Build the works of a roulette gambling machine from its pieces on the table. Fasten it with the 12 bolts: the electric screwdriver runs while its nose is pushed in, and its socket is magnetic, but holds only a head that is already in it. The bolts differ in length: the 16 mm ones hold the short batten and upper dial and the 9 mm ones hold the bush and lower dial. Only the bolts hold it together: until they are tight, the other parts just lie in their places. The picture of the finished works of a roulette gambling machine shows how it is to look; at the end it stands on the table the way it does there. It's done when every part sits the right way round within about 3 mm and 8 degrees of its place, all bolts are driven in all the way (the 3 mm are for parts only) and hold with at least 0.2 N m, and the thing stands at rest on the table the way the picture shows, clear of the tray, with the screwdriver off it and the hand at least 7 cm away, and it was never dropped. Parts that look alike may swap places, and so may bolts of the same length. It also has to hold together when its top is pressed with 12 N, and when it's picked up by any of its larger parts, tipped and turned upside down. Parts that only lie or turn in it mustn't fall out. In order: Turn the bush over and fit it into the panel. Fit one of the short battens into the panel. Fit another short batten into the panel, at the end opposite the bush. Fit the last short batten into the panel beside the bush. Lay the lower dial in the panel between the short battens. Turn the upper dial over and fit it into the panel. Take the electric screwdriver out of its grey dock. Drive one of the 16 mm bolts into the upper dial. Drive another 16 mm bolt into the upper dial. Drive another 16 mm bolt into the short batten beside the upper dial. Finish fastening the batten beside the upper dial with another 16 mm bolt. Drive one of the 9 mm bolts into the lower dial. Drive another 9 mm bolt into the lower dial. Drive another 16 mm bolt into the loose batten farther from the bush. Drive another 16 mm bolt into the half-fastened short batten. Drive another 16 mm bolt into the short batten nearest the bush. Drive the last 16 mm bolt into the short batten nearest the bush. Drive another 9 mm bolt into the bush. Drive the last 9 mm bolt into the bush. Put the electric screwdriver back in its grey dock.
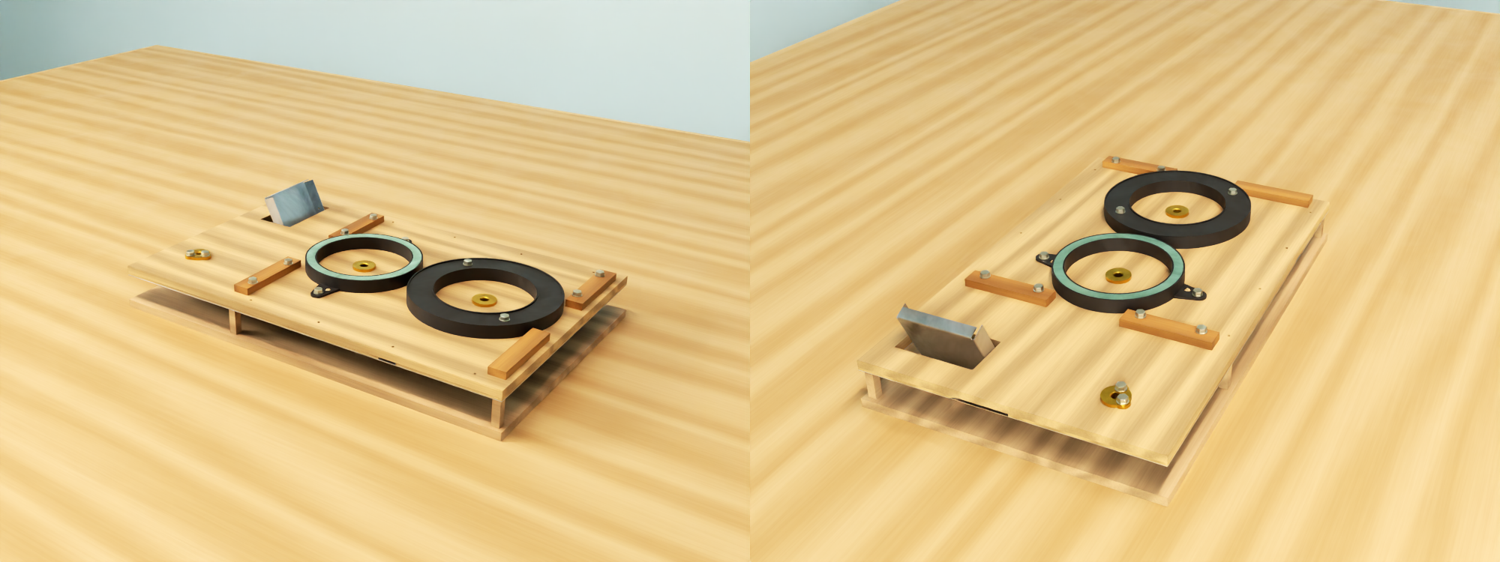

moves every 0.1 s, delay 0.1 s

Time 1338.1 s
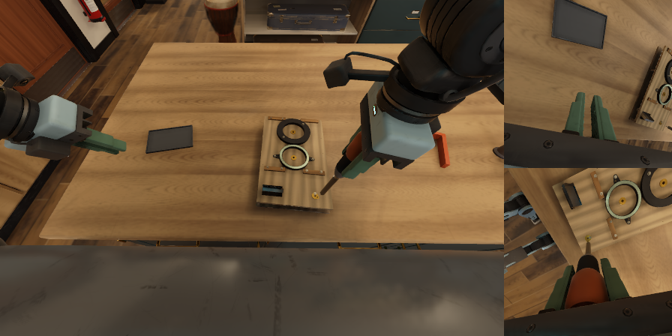C559 R542567294497600501526500597037e619525280 L430574308532589532593464509011e355535240

R498506500
R498506499
R499505499
hold
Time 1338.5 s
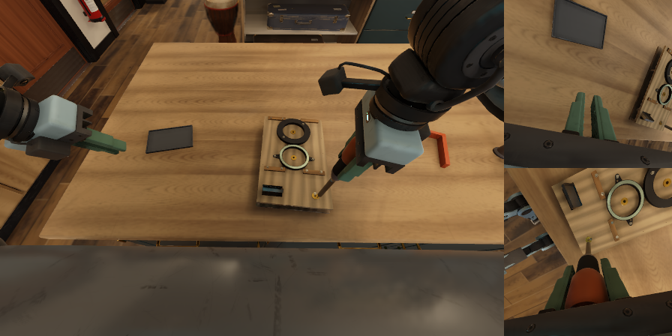C559 R541570294497600501526500597037e618526281 L430574308532589532593464509011e355535240

R500500500
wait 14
R500500500
R499500500
R499501500
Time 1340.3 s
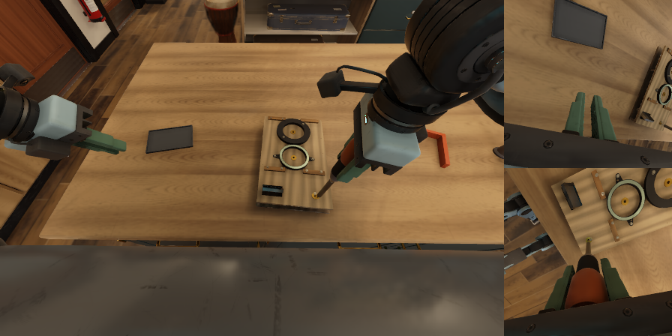C559 R541570294497600501526500597037e618527281 L430574308532589532593464509011e355535240

R499502500
hold
hold
hold
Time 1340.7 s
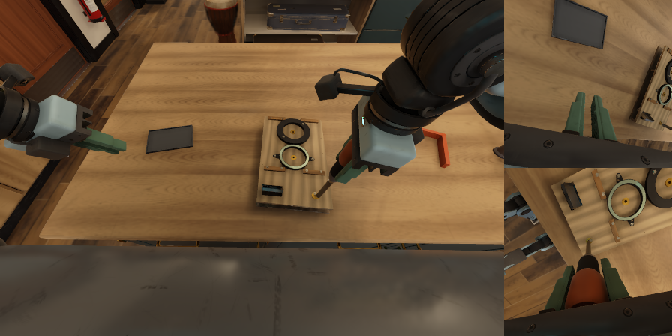C559 R541571294497600501526500597037e618527281 L430574308532589532593464509011e355535240

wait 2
R500500500
R500502500
R500504500
R499504500
R499504500
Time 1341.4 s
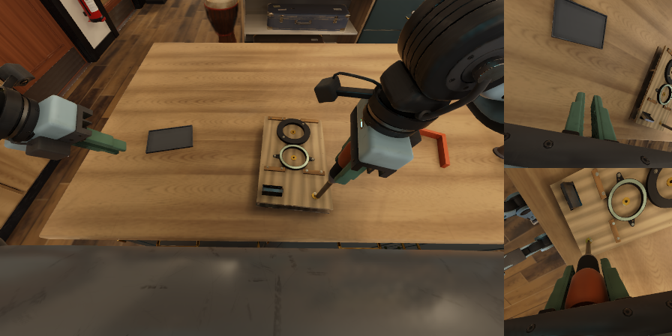C559 R541572294497600501526500597037e618528281 L430574308532589532593464509011e355535240

L500500500
R500503500
R500503500
hold
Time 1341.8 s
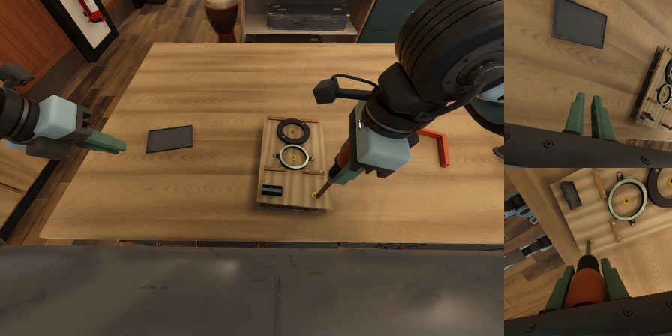C559 R541573294497600501526500597037e618528281 L430574308532589532593464509011e355535240

hold
R500503500
hold
hold
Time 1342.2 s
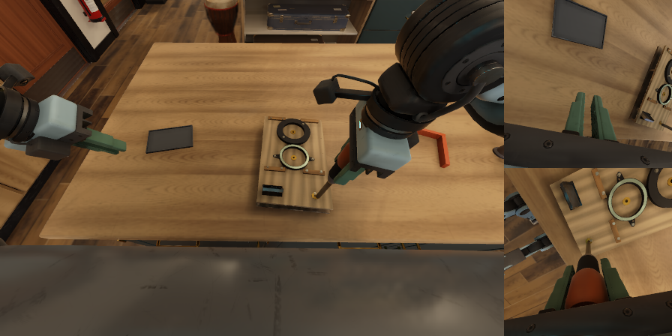C559 R541573294497600501526500597037e618528281 L430574308532589532593464509011e355535240

hold
hold
R499503500
hold
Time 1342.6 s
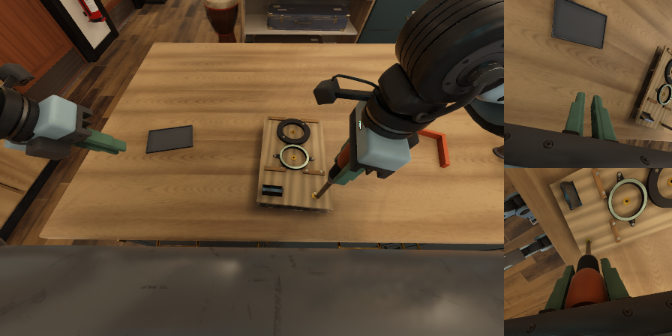C559 R541573294497600501526500597037e618528281 L430574308532589532593464509011e355535240

L505501501500502500500
R500503500 L513503502501504501489
R500504500499500501500 L525506503503507501500
L536509503505511501500
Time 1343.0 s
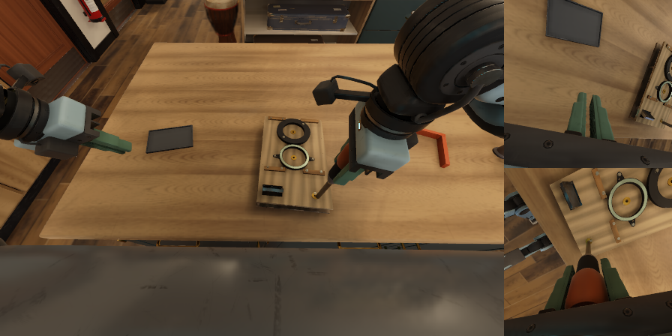C559 R541573295497600501526500597037e618528281 L436575309533589532594465502000e357535245

L545511503506514501500
L550512502507516501500
L552513501507516502500e523503543
L552513499507516502500
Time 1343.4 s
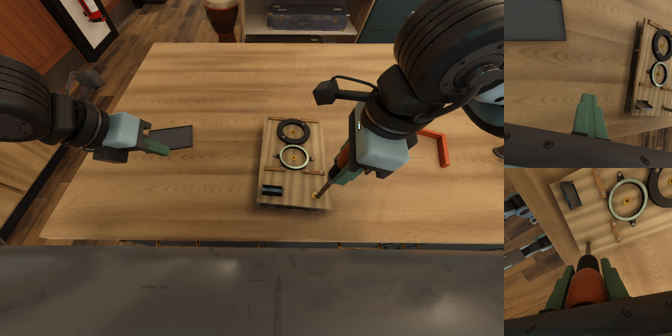C559 R541573294497600501526500597037e618528281 L457581310538587532592468478000e365537263

R499504500 L553512500508516501500
R499505500 L553512502508516501500e535508542
L553511503508515501500
R500503499 L554513501508515501500
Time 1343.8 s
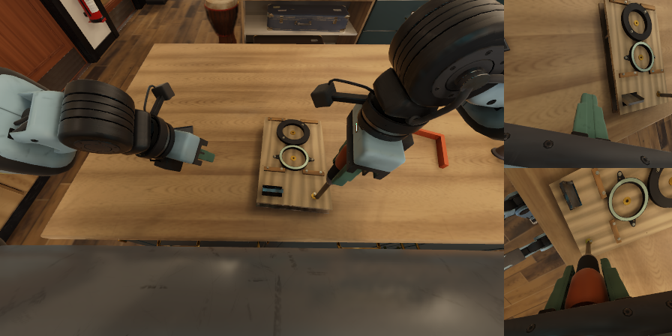C559 R543578293497600501527500596037e620532279 L483590309544584532584475452000e383545281

L554513501509516501500
L553514501510516502500
L552513501510515502500e546507525
L552513500509515501500
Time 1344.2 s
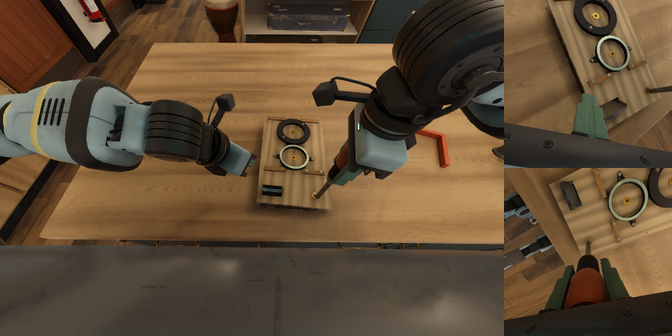C559 R541574295497600501526500597037e618529281 L504592311549581533571485431000e401545295

L549513500509514501500
R499504500 L546514501509514501500
L540516501508512501500
L531517501507509501500
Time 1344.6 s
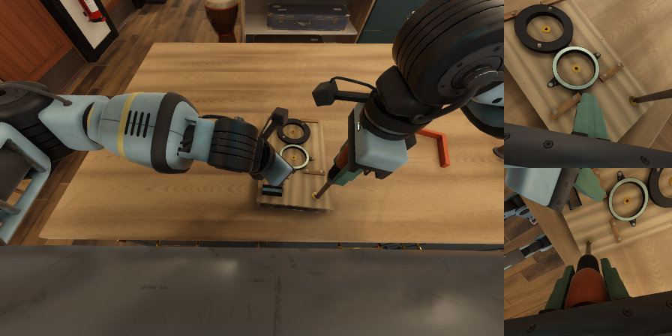C559 R541574295497600501526500597037e618528281 L525598311554578532555497417000e419548301

L518517500504505500500
L507516500502502500500
L502513501501501500500
L500509502
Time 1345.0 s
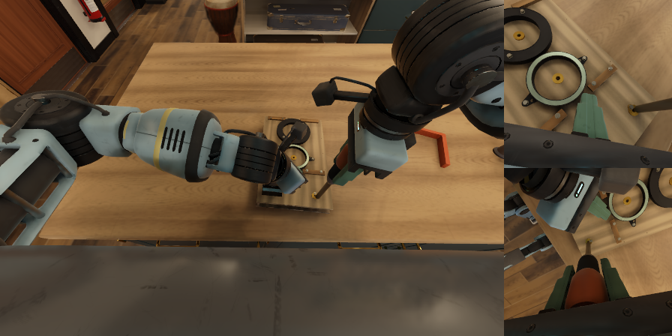C559 R541574295497600501526500597037e618528281 L530605311555577533551501414000e424553301

L499505501
L499505501
hold
hold
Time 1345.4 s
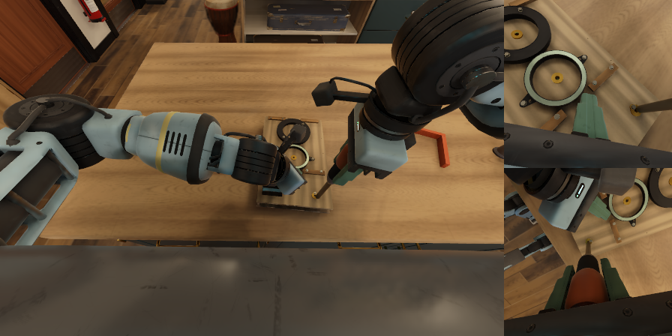C559 R541574295497600501526500597037e618528282 L530605312556576533550501414000e424553301

hold
hold
hold
R500503500
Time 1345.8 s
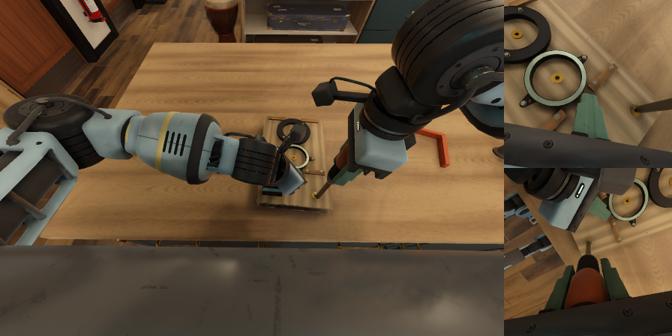C559 R541574295497600501526500597037e618528282 L530605312556576533550501414000e424553301

R500498500
R500494501
R500492501
R500490501
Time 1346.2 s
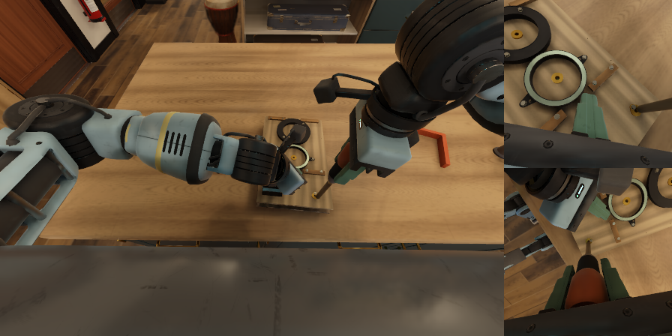C559 R541572295497600500526501597037e618528281 L530605311556576533550501414000e423553301

R500493501
hold
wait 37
R501498500
R501494501
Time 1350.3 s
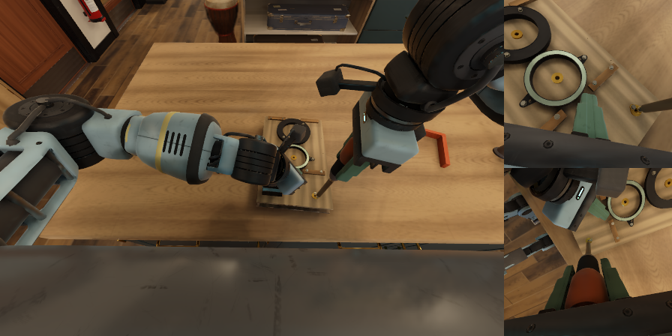C559 R541570295497600500526501597037e618527281 L530605311556576533550501414000e423553301

R500491504
R500488511
R500486521
R500488534
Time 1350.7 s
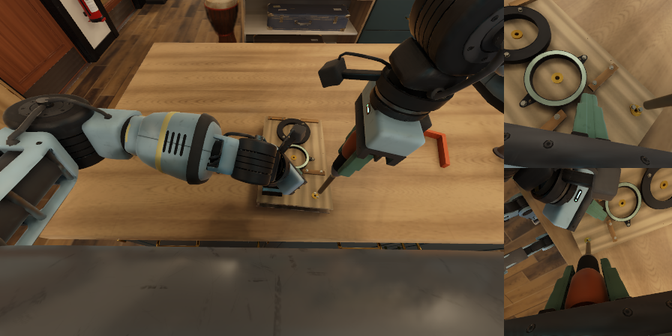C559 R541566298496600500526501597037e617525282 L530605311556576533550501414000e423553301

R500492543e489496509
R501495548501500500500
R502497550
R502499550
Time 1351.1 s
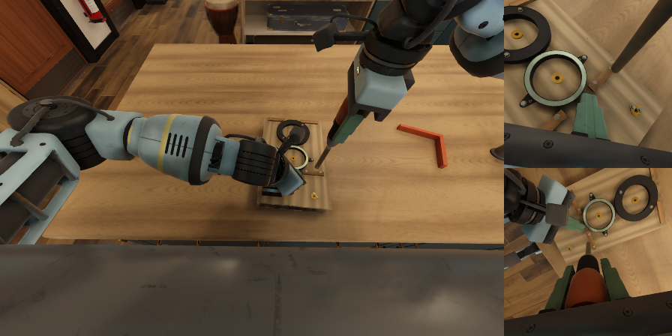C559 R544567315496600500527501596037e613530284 L533610310556576533550501413000e426557299

R502497551
R501498551
R501499550
R501500547
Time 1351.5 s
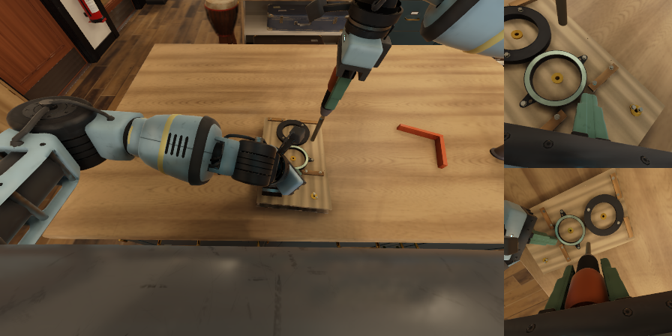C559 R544567337496600500527501596037e603530290 L533610310556576533550501413000e426557300

R501502541
R499504531
R498506520
R499506510
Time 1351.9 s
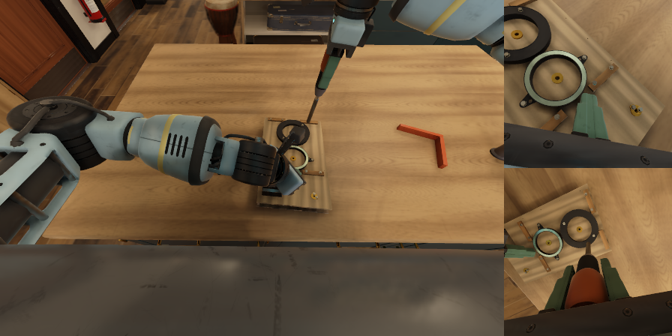C559 R544568353496600501527500596037e594530295 L533610310556576533550501413000e426557299

R500504504
hold
hold
hold
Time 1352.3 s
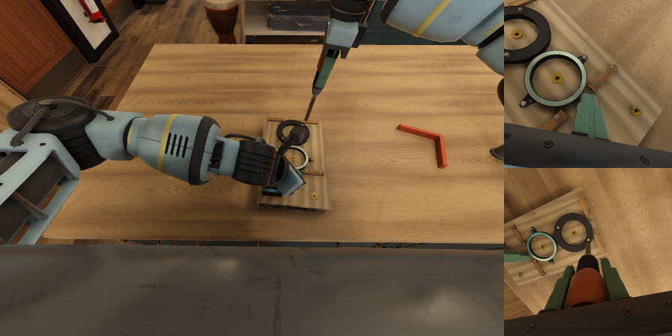C559 R544570354497600501527500596037e593530295 L533610310556576533550501413000e426557300

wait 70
R499501500
R499502501
R499504502
R499506502
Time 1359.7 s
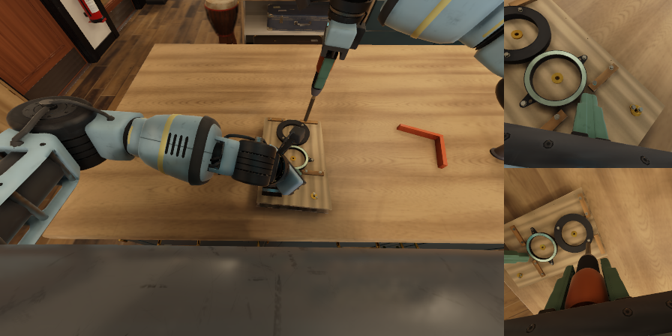C559 R544571355497600501527500596037e593531295 L533610310556576533550501413000e426557300

R499507501
R499506501
R500504501
R500504501
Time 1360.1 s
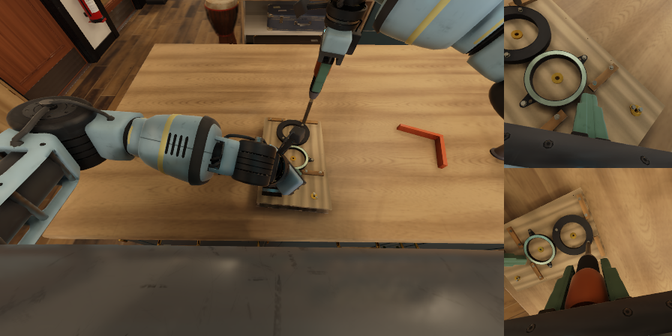C559 R543574355497600501527500596037e593532295 L533610310556576533550501413000e426557300

R500503501
hold
hold
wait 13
R500501500
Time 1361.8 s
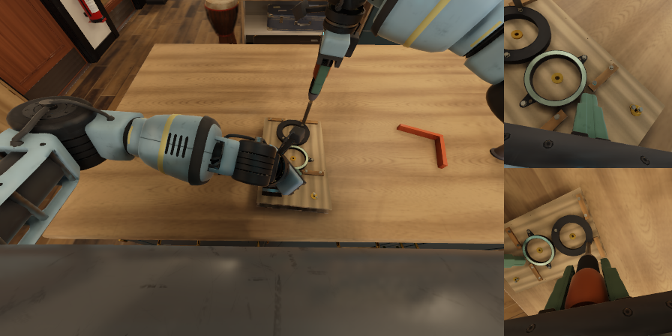C559 R543575355497600501527500596037e593533295 L533610310556576533550501413000e426557300

R499502500
R500503500
R500503501
hold
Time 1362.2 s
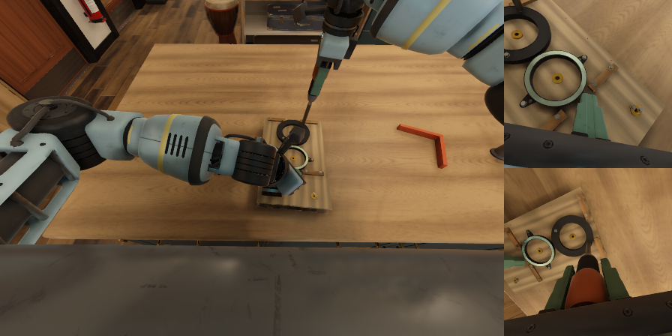C559 R543576355496600501527500596037e593534295 L533610310556576533550501413000e426557300

hold
hold
hold
hold
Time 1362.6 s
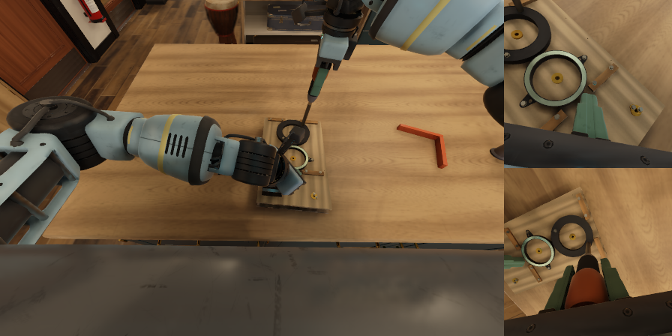C559 R543576355497600501527500596037e593534295 L533610310556576533550501413000e426557300

hold
hold
hold
hold
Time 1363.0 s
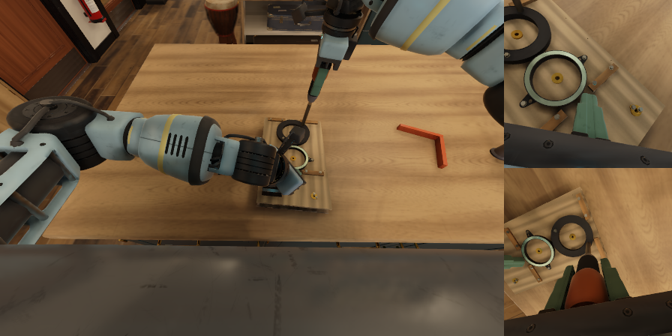C559 R543576355497600501527500596037e593534295 L533610310556576533550501413000e426557300

hold
hold
hold
hold
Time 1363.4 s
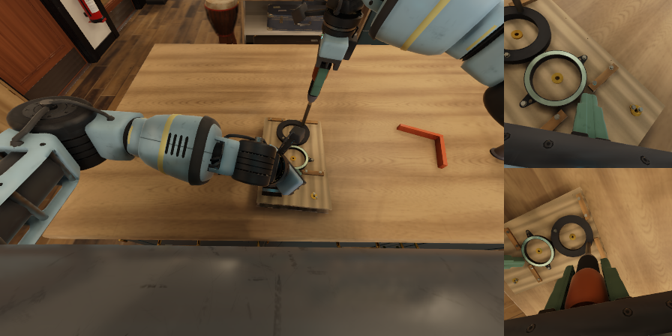C559 R543576355497600501527500596037e593534295 L533610310556576533550501413000e426557300

hold
hold
hold
hold
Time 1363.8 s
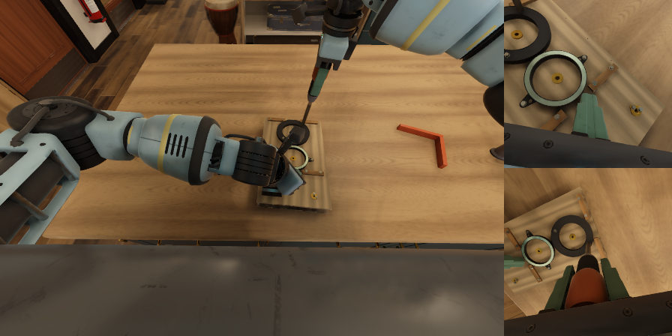C559 R543576355497600501527500596037e593534295 L533610310556576533550501413000e426557300

hold
hold
hold
hold
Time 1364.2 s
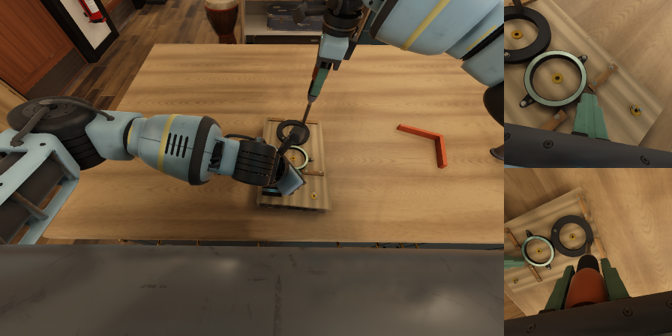C559 R543576355497600501527500596037e593534295 L533610310556576533550501413000e426557300

hold
hold
hold
hold
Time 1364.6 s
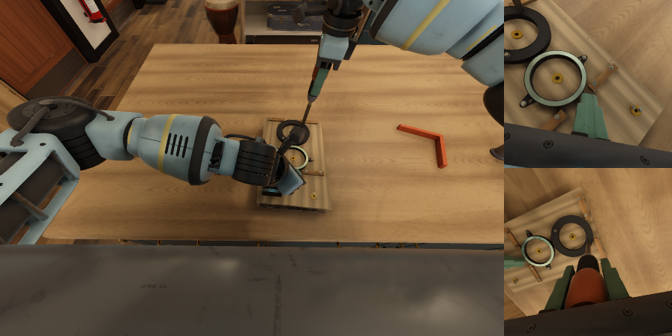C559 R543576355497600501527500596037e593534295 L533610310556576533550501413000e426557300

hold
hold
hold
hold
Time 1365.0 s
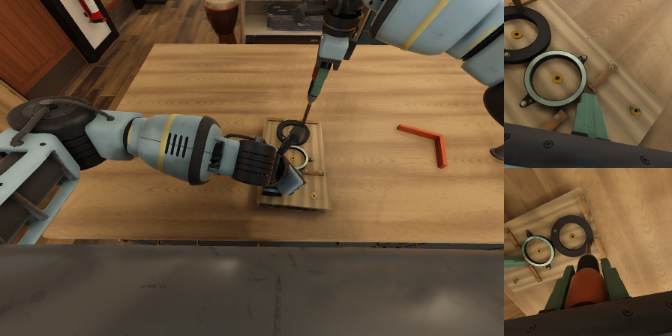C559 R543576355497600501527500596037e593534295 L533610310556576533550501413000e426557300

hold
hold
hold
hold
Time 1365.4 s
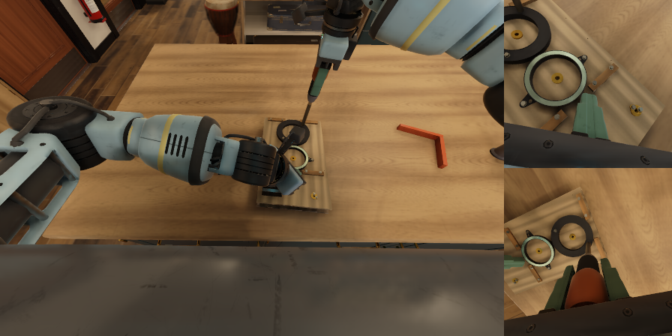C559 R543576355497600501527500596037e593534295 L533610310556576533550501413000e426557300

hold
hold
hold
hold
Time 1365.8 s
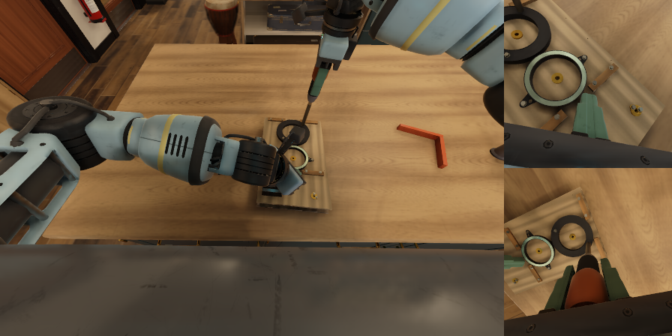C559 R543576355497600501527500596037e593534295 L533610310556576533550501413000e426557300

hold
hold
hold
hold
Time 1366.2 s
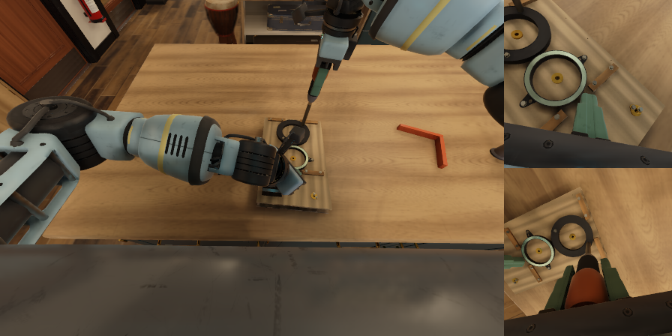C559 R543576355497600501527500596037e593534295 L533610310556576533550501413000e426557300

hold
hold
hold
hold
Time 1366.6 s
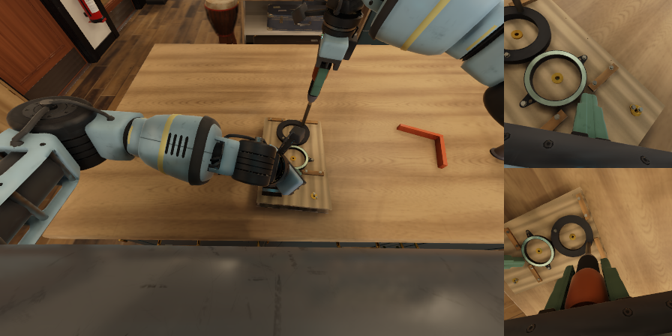C559 R543576355497600501527500596037e593534295 L533610310556576533550501413000e426557300

hold
R500500500
R500502500
R500504501
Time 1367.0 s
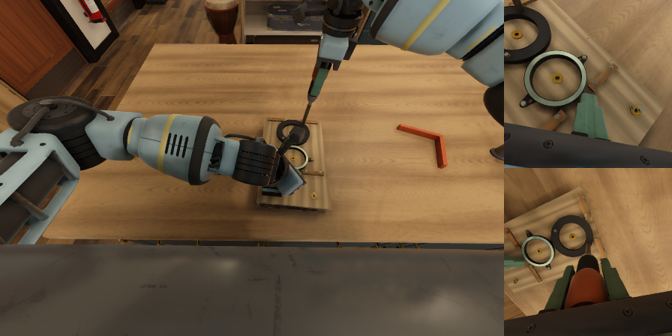C559 R543576355497600501527500596037e593534295 L533610310556576533550501413000e426557300

R500506501
hold
hold
R500505501
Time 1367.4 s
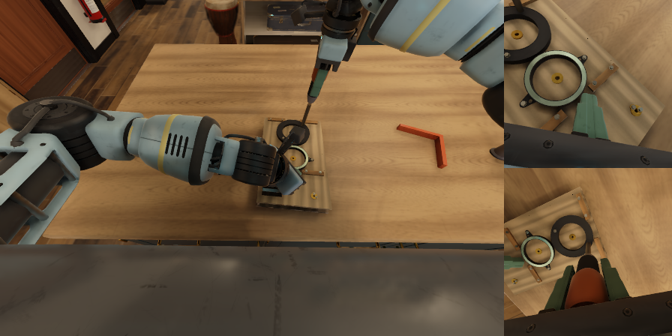C559 R543577355497600501527500596037e593534296 L533610310556576533550501413000e426557300

hold
hold
R500505501
hold
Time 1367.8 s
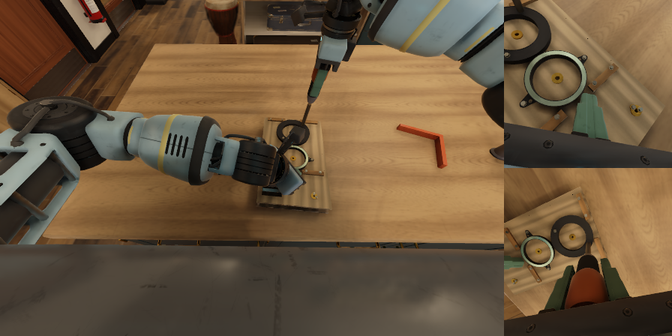C559 R543577355497600501527500596037e593534296 L533610310556576533550501413000e426557300

R500506501
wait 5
Re501510500
hold
hold
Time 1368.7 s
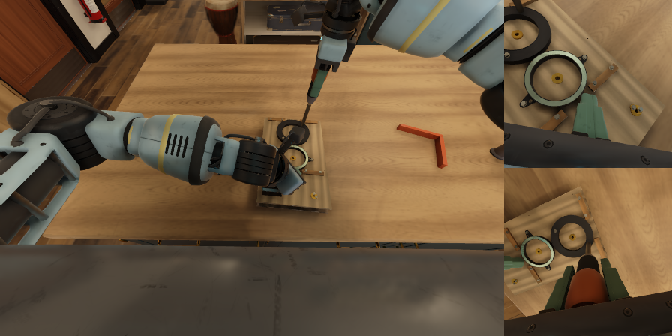C559 R543577355497600501527500596037e592536296 L533610310556576533550501413000e426558300

R500501500
R499497500
R499494500
R499492500
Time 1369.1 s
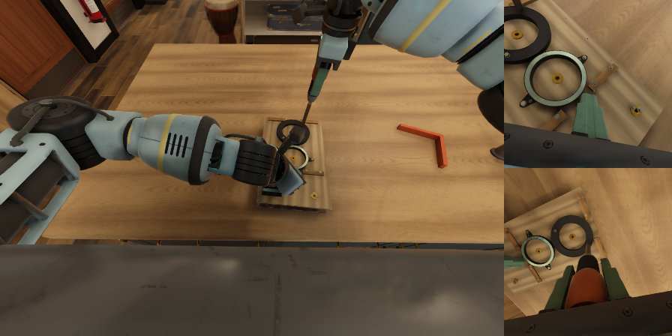C559 R543576355497600501527500596037e592535296 L533610310556576533550501413000e426557300

R499491500
hold
hold
hold
